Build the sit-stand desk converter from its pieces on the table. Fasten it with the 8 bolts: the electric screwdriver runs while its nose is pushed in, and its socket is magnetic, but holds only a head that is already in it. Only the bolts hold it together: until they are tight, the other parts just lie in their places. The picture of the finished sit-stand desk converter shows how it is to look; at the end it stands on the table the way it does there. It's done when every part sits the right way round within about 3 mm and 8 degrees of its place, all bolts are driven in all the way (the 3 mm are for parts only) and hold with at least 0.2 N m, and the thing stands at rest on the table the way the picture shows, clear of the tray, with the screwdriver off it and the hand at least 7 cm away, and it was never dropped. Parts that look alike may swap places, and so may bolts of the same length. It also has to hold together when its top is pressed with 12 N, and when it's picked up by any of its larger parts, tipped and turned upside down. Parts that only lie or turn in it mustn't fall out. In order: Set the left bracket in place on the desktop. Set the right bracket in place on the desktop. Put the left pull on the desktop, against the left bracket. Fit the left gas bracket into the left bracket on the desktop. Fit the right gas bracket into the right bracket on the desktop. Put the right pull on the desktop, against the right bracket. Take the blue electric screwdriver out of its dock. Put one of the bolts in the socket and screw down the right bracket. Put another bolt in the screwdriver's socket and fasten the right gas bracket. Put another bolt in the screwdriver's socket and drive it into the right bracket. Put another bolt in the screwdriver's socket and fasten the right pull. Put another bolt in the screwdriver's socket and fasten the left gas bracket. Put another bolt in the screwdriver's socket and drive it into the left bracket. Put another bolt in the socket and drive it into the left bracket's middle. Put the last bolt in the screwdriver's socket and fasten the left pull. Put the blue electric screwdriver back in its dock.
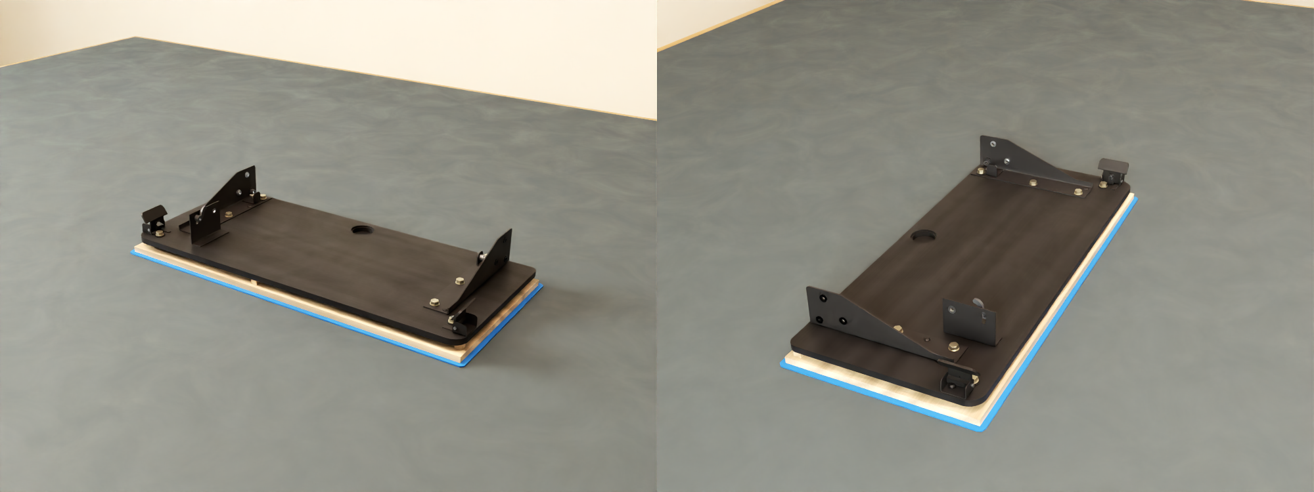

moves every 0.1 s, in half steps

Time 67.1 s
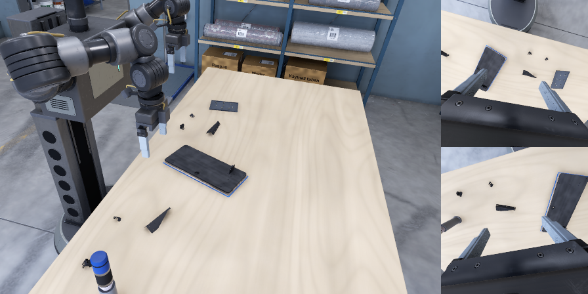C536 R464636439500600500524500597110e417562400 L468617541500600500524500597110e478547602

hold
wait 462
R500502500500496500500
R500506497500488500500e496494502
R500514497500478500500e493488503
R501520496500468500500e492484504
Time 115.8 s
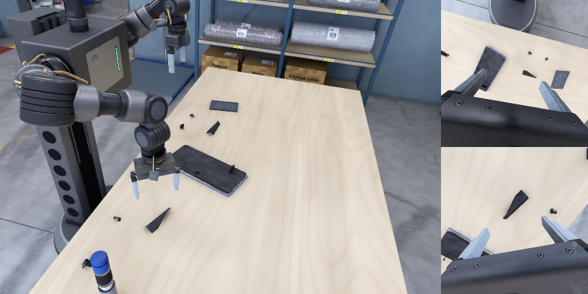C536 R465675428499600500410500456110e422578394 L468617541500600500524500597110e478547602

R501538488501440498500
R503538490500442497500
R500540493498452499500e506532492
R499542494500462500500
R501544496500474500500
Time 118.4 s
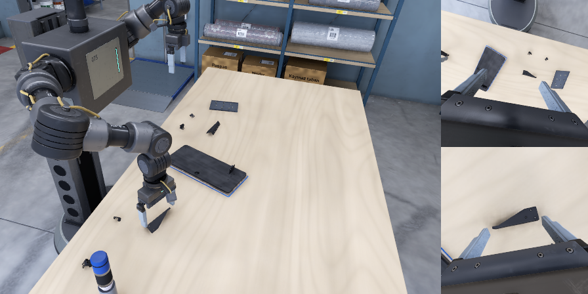C536 R465695426500600500441500419110e425596392 L468617541500600500524500597110e478548602

R498520499
R498522499
R500518500
R500512500
R500508500
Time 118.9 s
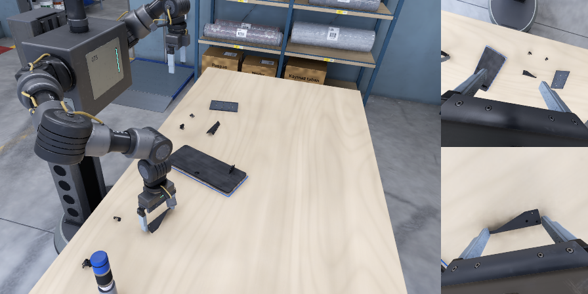C536 R465700425500600500441500419110e426599392 L468617541500600500524500597110e478548602

hold
hold
R500500500500500500460
R500500500500500500460
R500500500500500500460
hold
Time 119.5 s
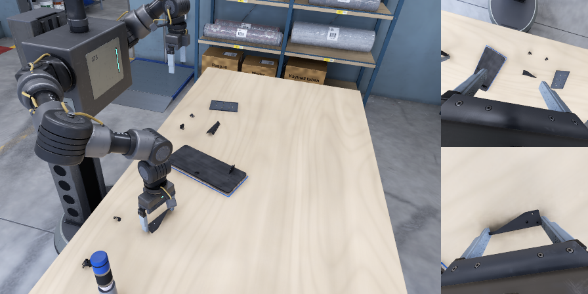C536 R465701425500600500441500419104e426599392 L468617541500600500524500597110e478548602

R500500500500500500490
R500500500500500500490
R500500500500500500490
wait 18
R499496502 L501502496499496502500
R499492502 L501506491496490502492e505498503
R500484500 L504516481491480506500e503498510
R500476500 L508524471486468509482e504502515
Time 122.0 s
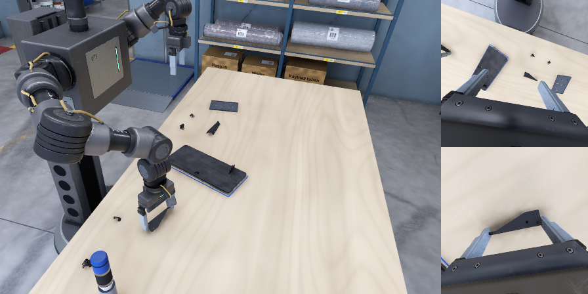C536 R465699425500600500441500419104e425598392 L469619538497600496514505599097e478547603

R500466500 L512534457481456516500e507512517
R502458501 L515538444478446521490e521530515
R500456503501498498500 L517544436476438527500
R502456504502494497500 L517546431476434530489
R505460511503486492500 L517546431478434534500
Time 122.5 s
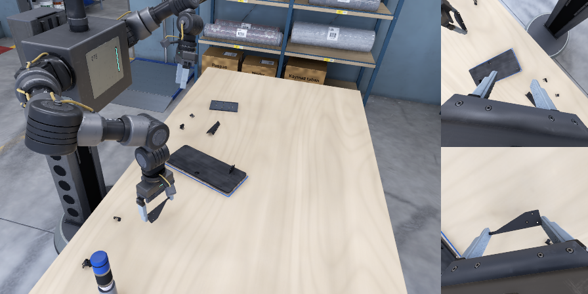C536 R465688426502600501443502418104e422592391 L473630523485595473462519590071e485558605

R509464519504474484500 L517546431478434538490
R511472530506460475500 L519548430480436542500
R514478539509448467500 L520546431483438544490
R519482546509440460500 L520546431485442548500
R521484550505436455500 L520546431485444551489
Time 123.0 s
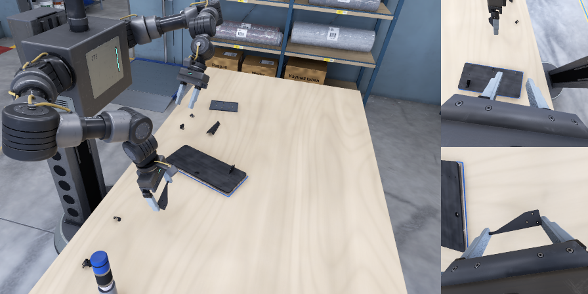C536 R469682435526596513485517403104e413592386 L478642505471580448416505553044e495582605

R520482551499436450500e447528474 L519546432488446555500
R519482553497438446500 L519544435488448558490e515602493
R519480553492440445500 L519544435491452560500
R521480550488442442500 L519542432493456561491
R518484550484446440500 L518546434493460561500
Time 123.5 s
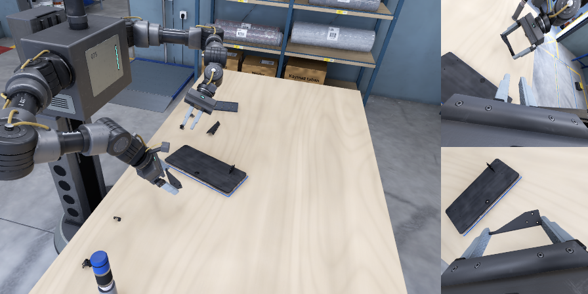C536 R474677448556577529543502410104e402601380 L483653488462558428410460516020e499608602

R519480548481448437500 L517540436493464561495
R518478547478454438500 L512536439494472553500
R515476548475458435500 L505530445497478542500
R514480542476466441500 L496526450497486528500
R512484535479472450500 L488524455498492516500
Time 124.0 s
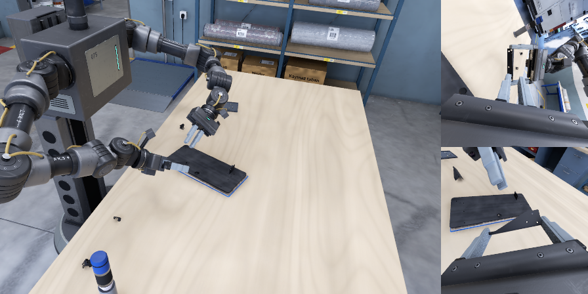C536 R478672459576551540563461433104e393616378 L485661475458541419429430502015e496628594

R509488526485480462500 L487518463499496509500
R504492518490488473500 L487514473500498503503
R502494511493494485500 L490508483
L494506488498500499495
L496502495
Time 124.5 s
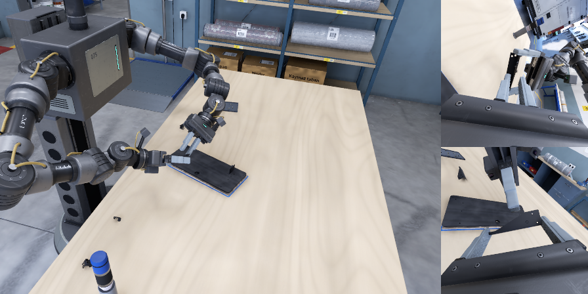C536 R479670463581539545559443443104e393622379 L482664469458539418431428501018e495632588

L497502498500500500500
hold
hold
R500500500
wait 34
L498502496
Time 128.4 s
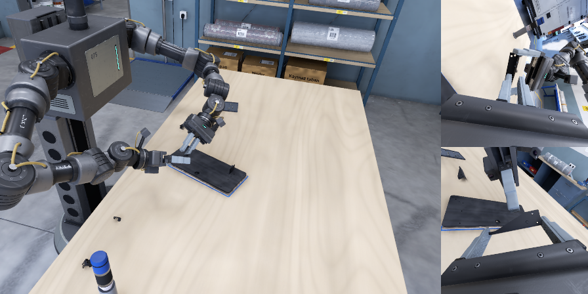C536 R479670463580539545559443443104e393622379 L482664468458539418431428501014e495632587

L495504489
L492508484499500502500
L491508481
L492510480497500500500
L491508481
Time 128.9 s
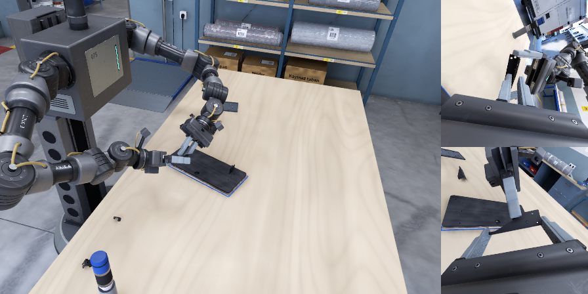C536 R479670463580539545559443443104e393622379 L480666464458537417432427502014e494634584

L493508485
L495504489
L496502495
L497502498
hold
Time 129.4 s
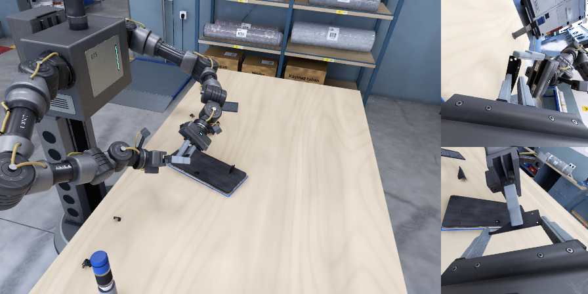C536 R479670463580539545559443443104e393622379 L479667462458537417431427502014e493635581

hold
L500498500500500500486
hold
hold
hold
hold
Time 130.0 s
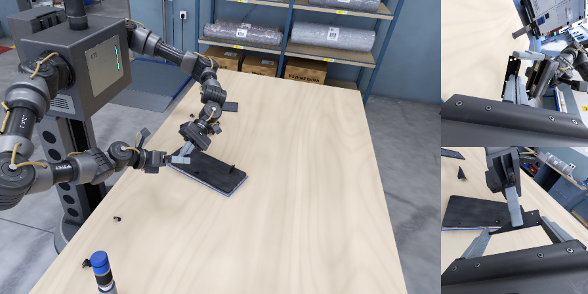C536 R479670463580539545559443443104e393622379 L479667462458537417432427502000e493635581

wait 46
R500500500501500498514
hold
hold
hold
hold
R496498499
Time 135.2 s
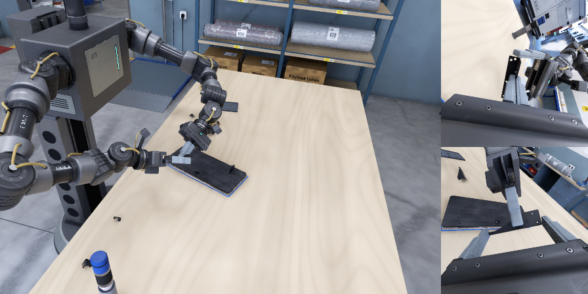C536 R479670463581538545559443443110e393623379 L479667462458537417431427502000e493635581

R491496496
R483492493 L502498504
R478490489499500502500 L504498508
R472486485 L507494515501502498500
R471484482498502506500 L506494522502502497500
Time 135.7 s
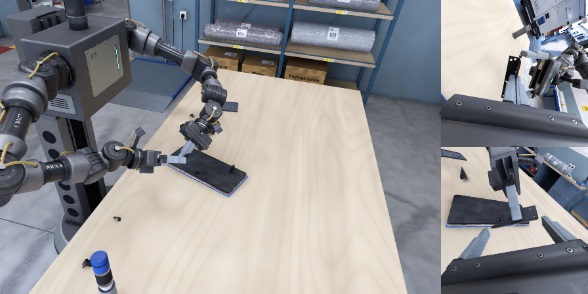C536 R476669461580539545559443443110e387620378 L479667463458537417431427502000e493634583

R478484479498502513500 L503496530507504487500
R489486477496502522500 L499502539511508478500
R502490477493504534500 L496510544514514466500
R512496477490508542500 L491518547519518460500
R521496474486510547500 L487522549524522453500
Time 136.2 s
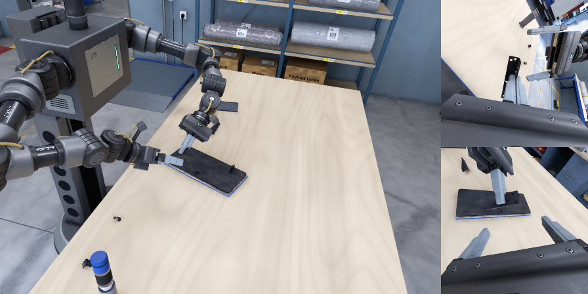C536 R473665455571558540569455444110e388609377 L479669473461555426417444502000e497624587

R519496474484512553500e603412525 L484524553528524451500
R505496476483514554500 L483524554529528452500
R487496481480514555500 L483524554530530455500
R463494486479514554500 L482522556531534456500
R445492490480516552500 L482522556535536458500
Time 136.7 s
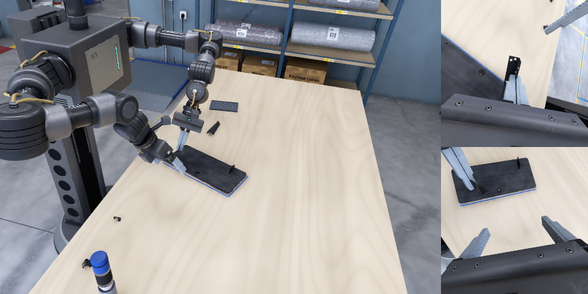C536 R472664450540589523577480440110e410589385 L475675487475584452403480516000e498605581

R432492495479516549500e564426551 L482520556535538461500
R428492497478516548500 L482522556536538464500
R437492499481512540500 L485522556537536470500
R446494500484510533500 L488522551536534474500
R461496499488506523500e528470530 L489526539530530479500
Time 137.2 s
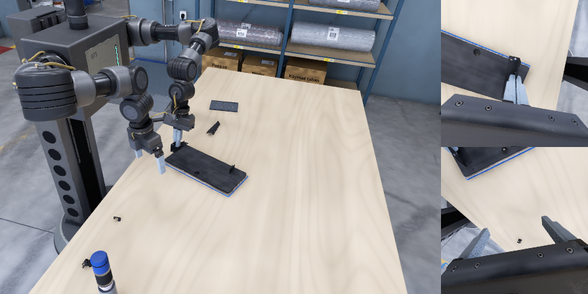C536 R456662448507600504573497432110e422575395 L471681501493599487410499544000e492591565

R476498500492504514500 L491532530523524485500
R489498502497502508500 L493540520514514491500
L496542512509508494500
L498540506
L499534502
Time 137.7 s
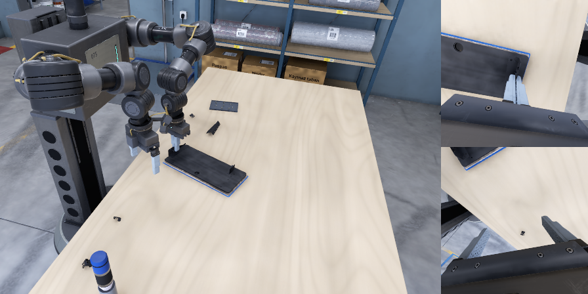C536 R452662448500600500572500430110e425572398 L469689506500600500417500555000e489594556

L498524499
L498514499
L500508500
hold
hold
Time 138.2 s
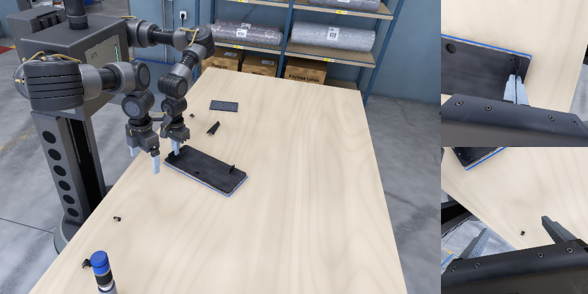C536 R452662448500600500572500431110e425572398 L469694506500600500417500555000e489597556

L500498500
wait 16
L500500500
L500502500
L500504500
L500506500498500499500
L500506500
L500506500
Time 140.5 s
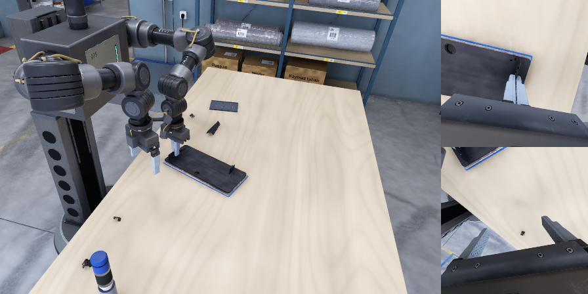C536 R452662448500600500572500431110e425572398 L469695505501600499417501555000e489597556

L500506500
L500504500
L500504500
hold
hold
hold
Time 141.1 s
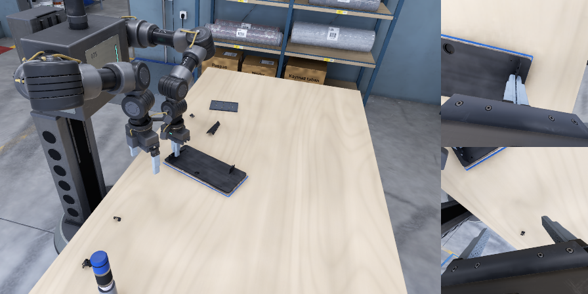C536 R452662448500600500572500431110e425572398 L469696505501600499417501555000e489598556

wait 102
L500500500500500500514
L500500500500500500512
hold
hold
hold
L500496500
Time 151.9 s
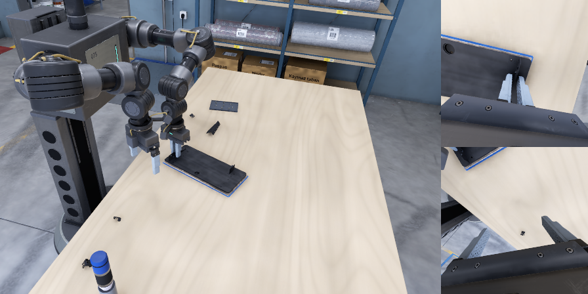C536 R452662448500600500572500431110e425572398 L469696505501600499417501555012e489598556

L500492500
L500486500
L499480502
L499470502
L502464501500500500503
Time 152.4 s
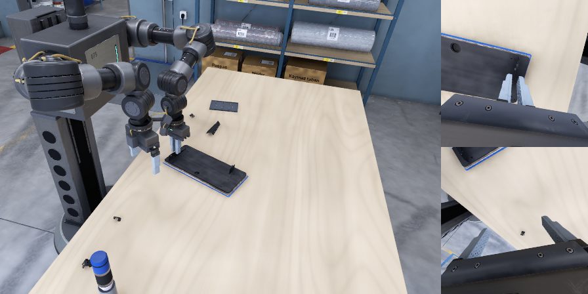C536 R452662448500600500572500431110e425572398 L469691506501600499417501555012e489595556

L504462505500496500500
L508464513500490500510
L516472526500478500500
L523480536500468500511
L531488549499456502500
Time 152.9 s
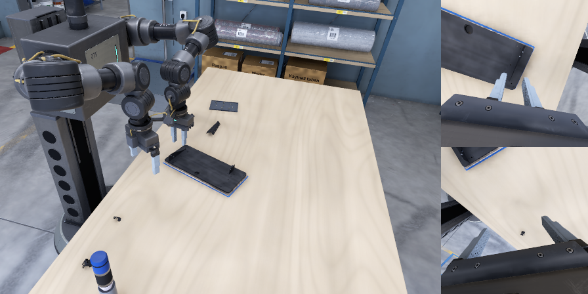C536 R452662448500600500572500431110e425572398 L473684511501600499408502539033e491589562

L537496561500448503512e522496565
L541500566502442501500
L541500569500440500511
L542500572500438500500
L542500572500440500512
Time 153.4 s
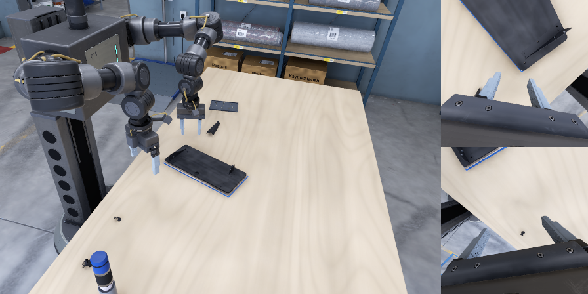C536 R452662448500600500572500431110e425572398 L484683529501600499401501488063e497590581

L543498570500440500500
R500500500 L543498570502438501511e503484571
L544500569502438501500e498478568
Re499494504 L544500569500440500512
L543500570500440500500
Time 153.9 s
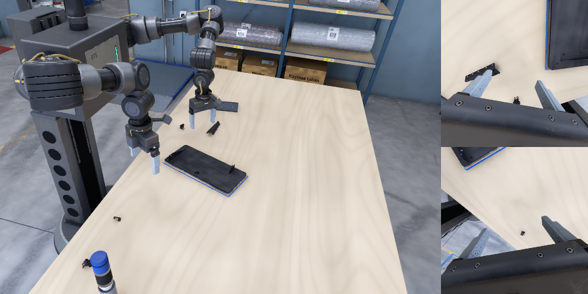C536 R452662448500600500572500431110e424572398 L495683547500600500422500438092e497588600

L545500574500438500510
L543504570500440500500
L539504565500444500506
L534510556502452501500
L527516544502462501500
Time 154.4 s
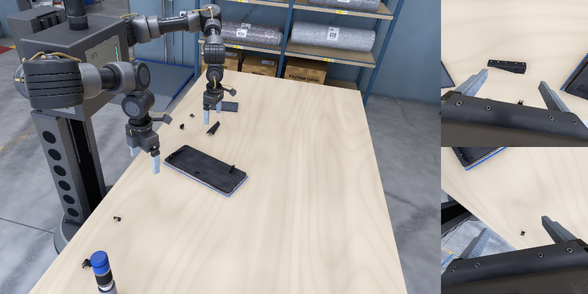C536 R452662448500600500572500431110e425571398 L505685563500600500460500408108e496591618

L521526530501472498500
L513534517501484498500e501518508
L504536508500492500500
L500532503
L500526500
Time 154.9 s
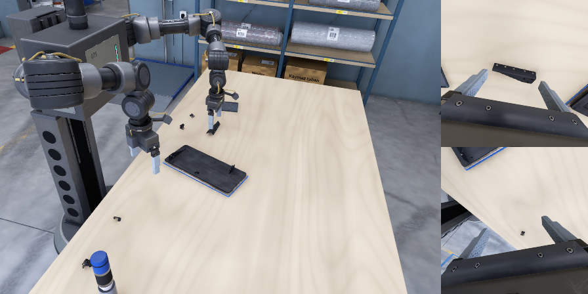C536 R452662448500600500572500431110e425571398 L507692567500600500471500404108e496596620

L500516500
L500508500
hold
hold
hold
hold
L500500500
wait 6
L500502500
L500504500
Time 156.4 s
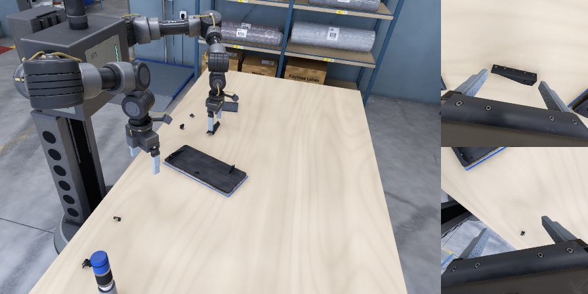C536 R452662448500600500572500431110e425571398 L507695567500600500471500404108e496598620

L500510500
L500516500
L500520500
L500520500
L499518502
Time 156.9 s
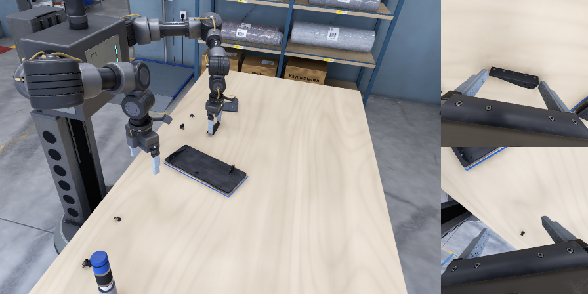C536 R453662448500600500572500431110e425571398 L507699567500600500471500404108e496600619

L499514502
L500508500
hold
hold
L500500500500500500460
L499500502500500500460
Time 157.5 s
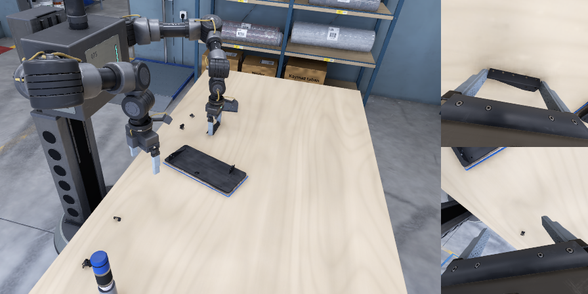C536 R453662448500600500572500431110e425571398 L507701567500600500471500404108e496602619

L499500502500500500460
L500500500500500500490
L500500500500500500490
L500500500500500500490
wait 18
R500500503500502500497 L500498500
R504500508501506498500 L500496500
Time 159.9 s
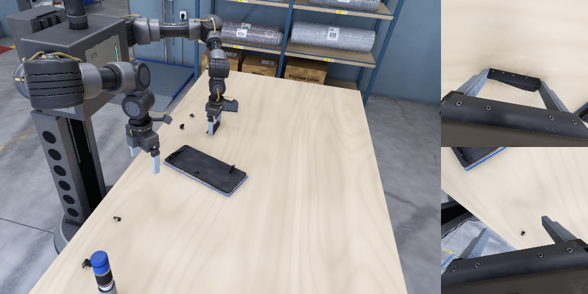C536 R453662449500600500571500430107e425571399 L507701567500600500471500404104e496602619

R510500520505512496488 L500490500
R520498537510524493500 L500482500
R529496555517536490485 L498474499
R541494574525550486500 L498466499
R547492588530560485484e521512512 L500460500
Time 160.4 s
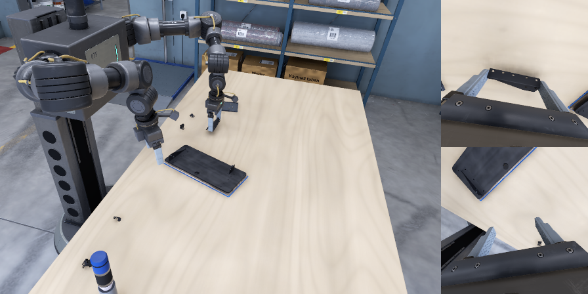C536 R460661462510599513547506412076e428573400 L507695567500600500471500404104e496599620

R553492595534564487500 L500456497499500502500e495466504
R558490601538566488484 L496456495497496505500
R557490602541566490500 L493460485492488511500
R555490601545564493484 L493466473486480519500
R555490601550562496500e543532526 L489474457479472529500
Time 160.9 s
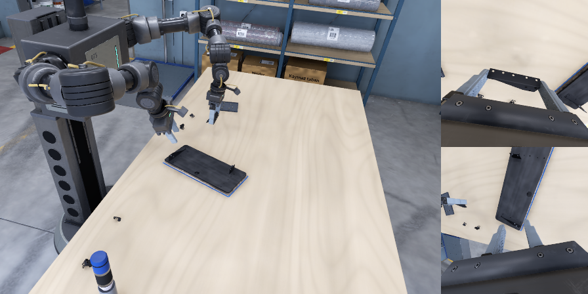C536 R472659485529590532499534406039e437578406 L506685564493600494479492403104e495593622

R556490600552560500485 L484478447473464537500
R553492597550556502500 L481480437470458545500
R551494593549550503492 L479482433472454553500
R547498583542540503500 L481480430472454559500
R543506568535532503500e533546533 L481478430475458563500
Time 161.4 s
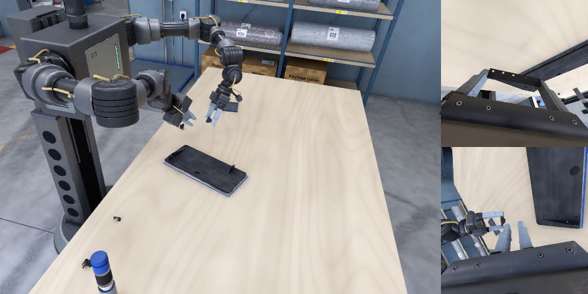C536 R487658511547573550457568441016e448589415 L501679546459582459528469409104e495602625

R536514553524522500500 L480478432479462566500
R531520539514512501500 L479476433483464569500
R523522529507504500500 L481474434484468570500
R516522519503500500503 L483476438485474568500
R509516511 L487480446488480561500
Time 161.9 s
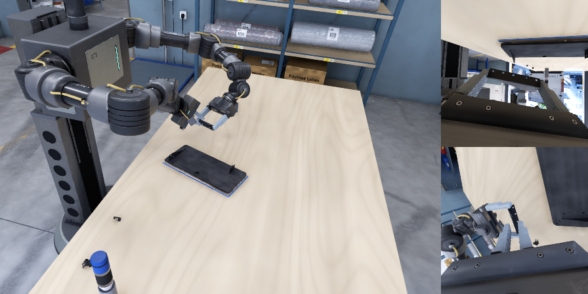C536 R493663519550568553452573451018e454598421 L496673530436541435566487426104e495621620

R507510507 L488482455491486550500
R502502504500500500495 L492486470494490535500
L496492482496494522500
L497496493
R500500500
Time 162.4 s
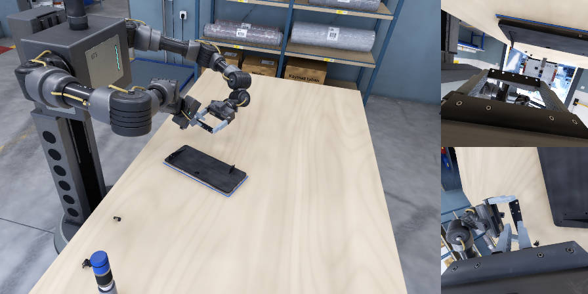C536 R494664520550568553452573451014e454600422 L495671524433523430572500431104e494630616

L498500499500500500500
hold
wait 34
R500502503
R504506505
R507510507
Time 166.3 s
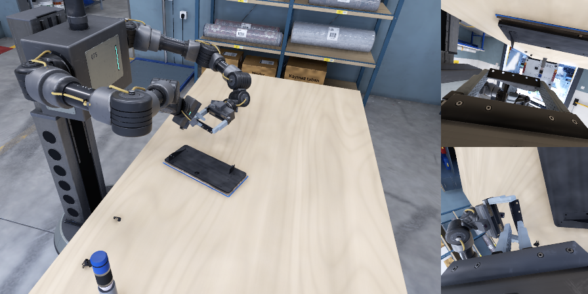C536 R494664520550568553452573451014e455600422 L495671524433523430572500431104e494630616

R510514510
R512516511
R513518512
R512514511
R507512510
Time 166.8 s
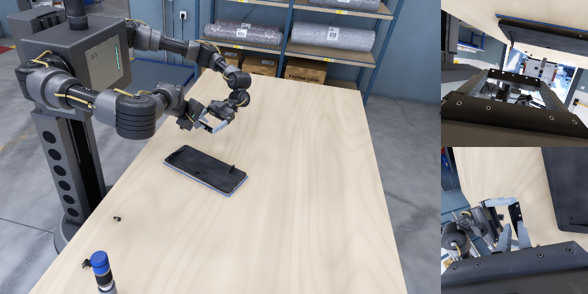C536 R497668523550568553452573451014e457604425 L495671524433523430572500431104e494630616

R504508505
R502504501
R502500501
hold
R500500500
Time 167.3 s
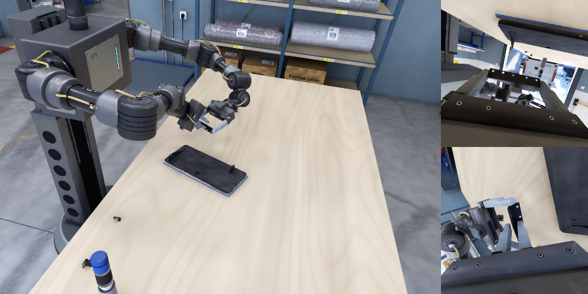C536 R498669524550568553452573451014e457605426 L495671524433523430572500431104e494630616

R498500499500500500486
hold
hold
hold
hold
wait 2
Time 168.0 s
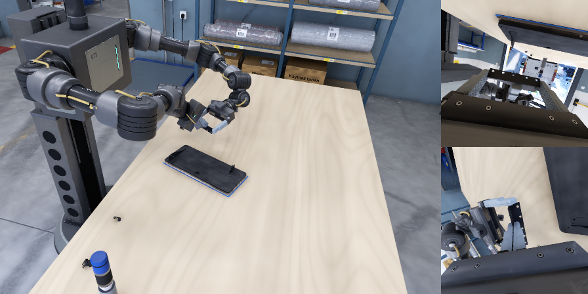C536 R498669524550568553453573451000e457605426 L495671524433523430572501431104e494631616

hold
R500500500
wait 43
L500500500500500500514
hold
hold
hold
hold
L500498503
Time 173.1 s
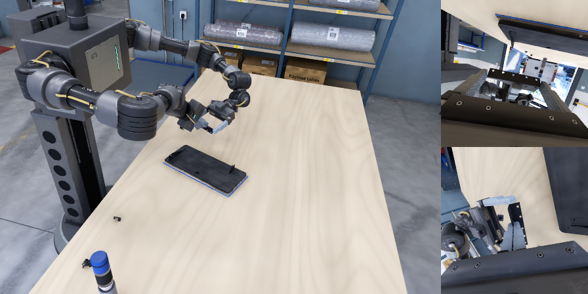C536 R498669524550568553452573451000e457605426 L495671524433523430572500431110e494630615

L504498505
R498498499 L509496511
R498496496 L517494517
R495492494 L523492526501500498500
R493488490500502500500 L525490533502500497500
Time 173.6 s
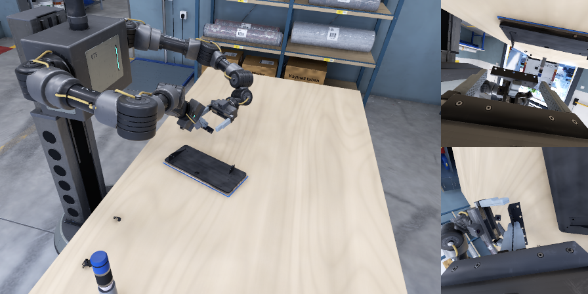C536 R497669523550568553452573451000e457605425 L498670527433523430572500431110e495627616

R494488481501506506500 L518490543509500491500
R499490474502510511500e493472490 L509492549516500484500
R506498465500516520500 L496492554525500476500e494450557
R515504454500522527500 L484492560532500469500
R525512444500530534500 L477492567540500462500
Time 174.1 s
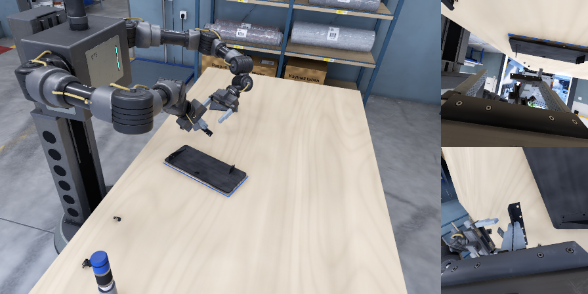C536 R498667516547574548438566458000e455598423 L499667540439545435573500431110e493616627

R532520439501538540500 L471494571542500459500
R537522435500542542500 L473492572542502459500
R538522434498544540500 L473490572544502460500
R538522434495546538500 L472490573545500458500
R535522434493546537500 L470490572544500460500e483420520
